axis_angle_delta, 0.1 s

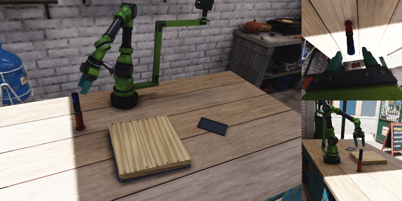R 168 -249 234, 0 -49 -87, 100 0 0, 62. Camera 1088 -319 751, -76 35 -55, 39 92 5

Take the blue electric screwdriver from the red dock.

position: -0.5 -0.4 -0.1; rotation: -0.68 0.15 -0.71 1.2
